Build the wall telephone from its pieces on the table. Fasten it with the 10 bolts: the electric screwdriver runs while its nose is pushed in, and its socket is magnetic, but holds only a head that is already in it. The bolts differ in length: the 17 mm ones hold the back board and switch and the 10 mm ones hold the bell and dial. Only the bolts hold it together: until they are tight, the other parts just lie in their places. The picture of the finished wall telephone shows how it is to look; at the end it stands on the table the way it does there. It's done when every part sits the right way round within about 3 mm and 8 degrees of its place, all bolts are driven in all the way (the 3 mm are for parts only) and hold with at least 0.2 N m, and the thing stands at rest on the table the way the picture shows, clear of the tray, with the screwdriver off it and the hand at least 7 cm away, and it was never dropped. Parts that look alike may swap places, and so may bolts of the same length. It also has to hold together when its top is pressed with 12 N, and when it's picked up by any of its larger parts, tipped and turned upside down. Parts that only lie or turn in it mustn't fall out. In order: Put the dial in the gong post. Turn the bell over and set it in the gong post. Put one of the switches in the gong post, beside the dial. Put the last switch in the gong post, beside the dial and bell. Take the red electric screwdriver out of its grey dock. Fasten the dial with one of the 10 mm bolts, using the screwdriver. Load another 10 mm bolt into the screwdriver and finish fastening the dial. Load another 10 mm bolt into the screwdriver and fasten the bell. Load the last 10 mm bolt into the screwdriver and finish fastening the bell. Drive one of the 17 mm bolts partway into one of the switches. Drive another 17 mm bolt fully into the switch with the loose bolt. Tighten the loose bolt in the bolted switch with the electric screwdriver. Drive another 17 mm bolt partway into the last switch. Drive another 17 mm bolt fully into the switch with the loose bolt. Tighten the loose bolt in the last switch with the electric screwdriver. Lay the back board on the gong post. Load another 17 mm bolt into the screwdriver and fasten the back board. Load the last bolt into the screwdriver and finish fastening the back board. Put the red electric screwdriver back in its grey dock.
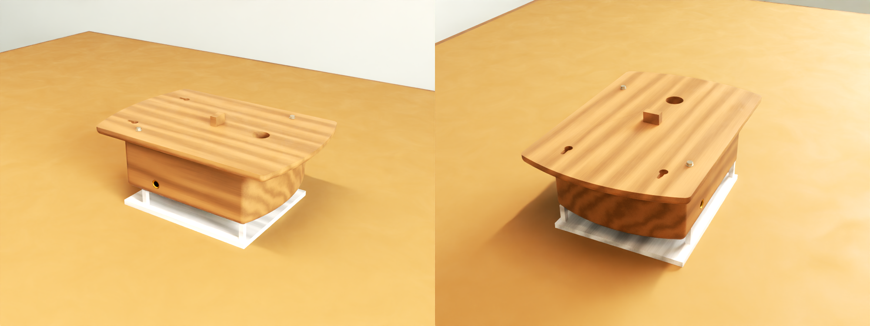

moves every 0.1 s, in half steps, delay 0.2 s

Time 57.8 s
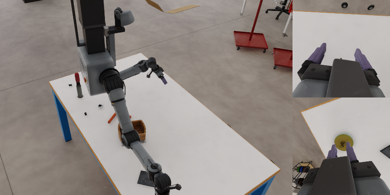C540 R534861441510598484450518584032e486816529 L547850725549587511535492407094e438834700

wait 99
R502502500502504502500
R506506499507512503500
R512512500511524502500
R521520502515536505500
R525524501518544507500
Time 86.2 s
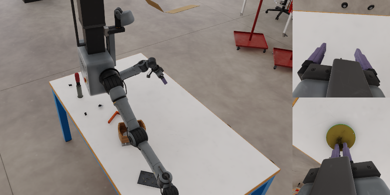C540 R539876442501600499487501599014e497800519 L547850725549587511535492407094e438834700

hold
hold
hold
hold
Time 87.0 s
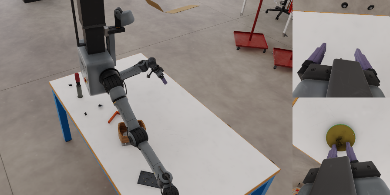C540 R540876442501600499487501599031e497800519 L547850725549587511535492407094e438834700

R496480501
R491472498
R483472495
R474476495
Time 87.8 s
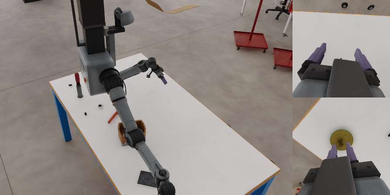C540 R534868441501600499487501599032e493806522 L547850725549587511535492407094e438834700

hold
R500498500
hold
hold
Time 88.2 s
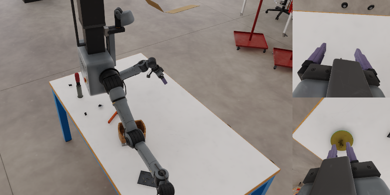C540 R534868441501600499487501599032e492806521 L547850725549587511535492407094e438834700

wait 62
R500502500500502500500
R500512498500508500500
R501522496500514502500
R502526498500512502500e503490493
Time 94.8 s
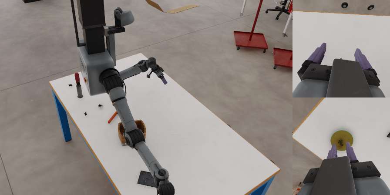C540 R533868441501600499488501599032e493805521 L547850725549587511535492407094e438834700

R502528498500508500500
R500528500500506500500
R502522500
R502512500
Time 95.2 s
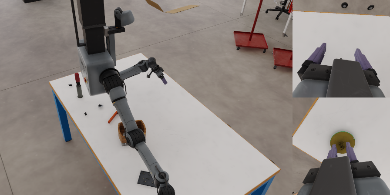C540 R534874440500600500496500600032e494803519 L547850725549587511535492407094e438834700

R500504500
hold
hold
hold
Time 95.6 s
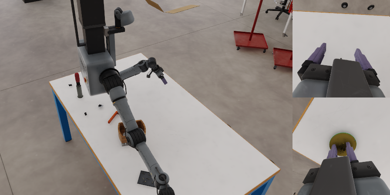C540 R534876440500600500497500600031e494802519 L547850725549587511535492407094e438834700

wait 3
R498502500500500500468
hold
hold
R500502502
hold
hold
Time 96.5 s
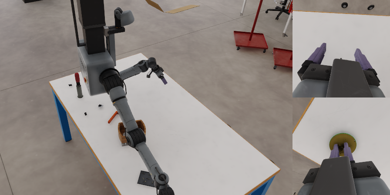C540 R534876440500600499497501600019e494802519 L547850725549587511535492407094e438834700

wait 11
R500492502
R500480502
R500460500
R502442500
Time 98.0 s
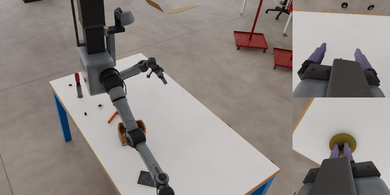C540 R534875441500600500497500600019e494803520 L547850725549587511535492407094e438834700

R502442498
R500454500
R498474500
R498492500
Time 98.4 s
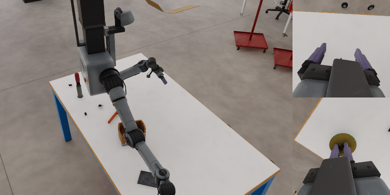C540 R534864441500600499497501600019e493805521 L547850725549587511535492407094e438834700

hold
hold
hold
hold
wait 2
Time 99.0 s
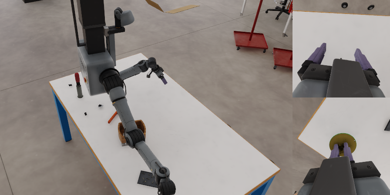C540 R534862441500600500497500600019e493805521 L547850725549587511535492407094e438834700

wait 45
R500494500 L500494500
R500484500e496488501 L500484500e500484500
R500470500e498470500 L500472500e498468500
R500458500e500456502 L500460500e498456500
R502450500e500450502 L500452500e498448500
R502444500e500442500 L502442500e500440500
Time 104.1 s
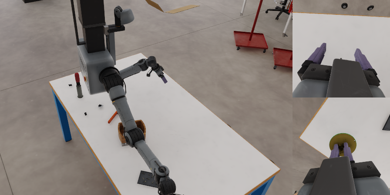C540 R534857441500600500497500600019e492799521 L547845725549587511535492407094e438829700

R500438500e498434502 L502438500e498432500
R500434500e496426503 L500434498e494422501
R500432500e493420504 L500434500e492414502
R500434500e487420507 L500438500e490406502
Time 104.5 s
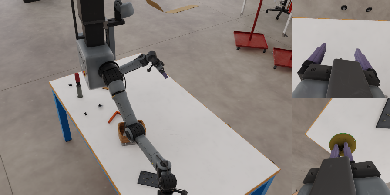C540 R534844441500600500497500600019e494787520 L547832725549587511535492407094e439818700

R500442502e484422510 L500442500e486404501
R500452502e480426512 L498450500e482404500
R500460500e479436515 L500460500e481410498
R500470498e477448515 L500472500e481420498
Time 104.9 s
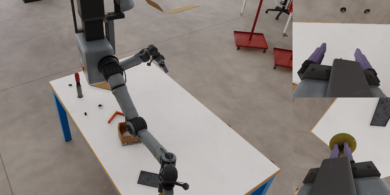C540 R534830441500600500497500600019e495775519 L547818725549587511535492407094e440808700

R500484500e479462515 L500484500e483436497
Re482476512 Le485454499
hold
hold
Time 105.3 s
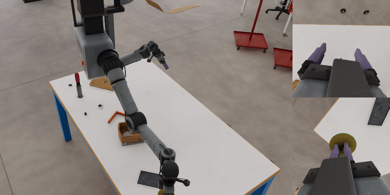C540 R534824441500600500497500600019e493768520 L547813725548587512535493407094e438798700

hold
hold
hold
hold
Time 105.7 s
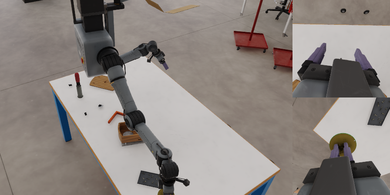C540 R534825441500600500497500600019e492769521 L547813725548587511535492407094e438798700

B498500499
B489497491
B475494478
B462491467
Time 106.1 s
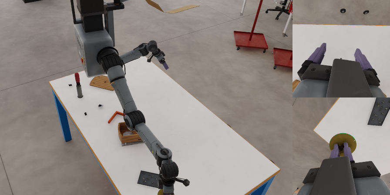C540 R531825439500600500498500600019e490768519 L547812723549587511534492406094e437798699

B456490463
B460491467
B472494476
B488497490
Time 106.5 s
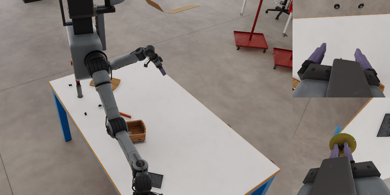C540 R494824418500600500508500600019e463768503 L539814699549587505524492403094e429798687

hold
hold
hold
hold
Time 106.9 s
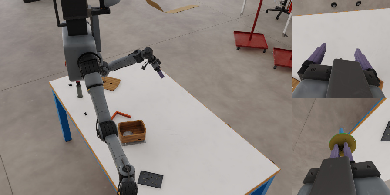C540 R489825416500600500510500599019e458768501 L539813696550587505523492403094e427798686

hold
hold
hold
hold
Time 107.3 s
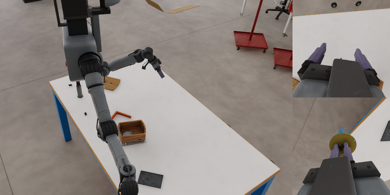C540 R489825416500600500510500599019e458768501 L539813696550587505523492403094e427798686

hold
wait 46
R505500509497498499500
R513500519495494498500
R525502536491488499500
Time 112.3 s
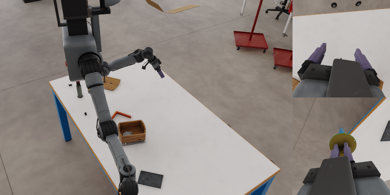C540 R489824416500600499510501599019e458770502 L539813696550587505523492403094e427798685

R536500549486484496500
R545498563483480495500
R550498571481478494500
R552500575479476495500
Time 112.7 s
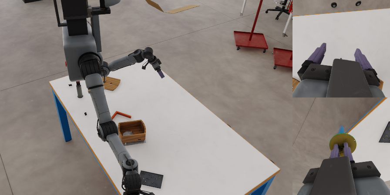C540 R495824425503599490500510600019e456781513 L539813696550587505523492403094e427798685

R550502578481474494500
R545504580483474495500
R538506580486472496500
R533506584487470498500
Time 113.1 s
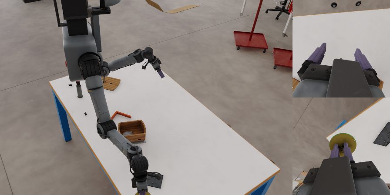C540 R506824442511597477482525595019e450792529 L539813696550587505523492403094e427798685

R529504589487470500500
R527506590489468500500
R527506590489468500500
R525506589489468500500
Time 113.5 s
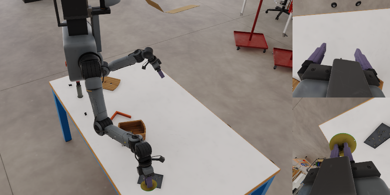C540 R514825461518594469461535585019e442798541 L539813696550587505523492403094e427798685

R518508589492468501500
R510512590494468502500
R504516590495466504500
R495518591496464506500
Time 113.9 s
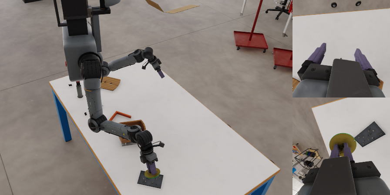C540 R518827481525591468442541570019e432801549 L539813696550587505523492403094e427798685

R488518593496464506500
R483518593498464507500
R482518593499464509500
R484516594498464507500
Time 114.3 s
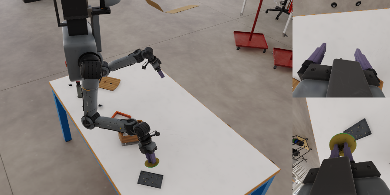C540 R517831502530591472423540550019e420801556 L539813696550587505523492403094e427798685

R483514593498464507500
R480516594499464509500
R477518593501464508500
R473520588501464508500
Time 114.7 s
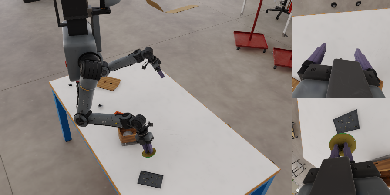C540 R513834523531593479410536526019e408798556 L539813696550587505523492403094e427798685

R470522589501464510500e464488500
R461518583502466512500
R454516582503466514500e466486501
R452518582503466514500
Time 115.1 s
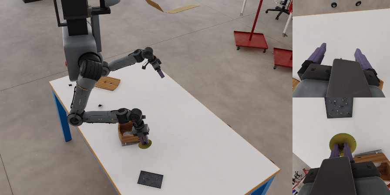C540 R507839543529595487404529500019e400795554 L539813696550587505523492403094e427798685

R453520584502466512500
R451522585502464512500e484490478
R453522584503464514500
R454520586503466514500
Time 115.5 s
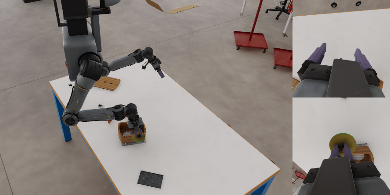C540 R496843562522597495405520474019e394792549 L539813696550587505523492403094e427798685

R456520585503466514500
R460518573502470512500
R465514563501474510500
R476510546501480508500
